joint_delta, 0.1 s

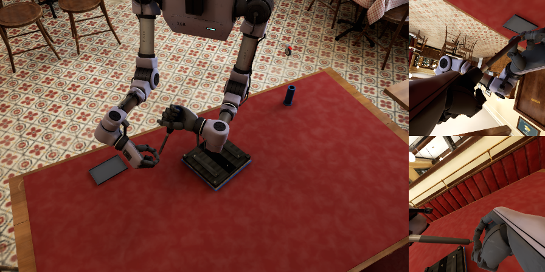R joints 21 -4 83 58 -89 6, 507 -22 199, -48 74 -46, 87 47 -14, 0, tips 15 40 107, 21 50 109, 5 44 70, -11 41 62, -27 39 56. L joints 9 -6 86 -89 92 -33, 451 -30 369, 43 -77 47, 67 62 41, 0, tips 34 -64 103, 21 -39 66, 5 -38 66, -11 -33 62, -26 -31 59. Torso joints 546. Base. Camera 1147 357 1205, -61 -19 -77, -29 96 0

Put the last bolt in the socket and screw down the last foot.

R497499507500499506500t501502499i500496497m500500500r500500499l500500500 L501500501499500503500t500499499i498493493m503493489r502491493l501490488
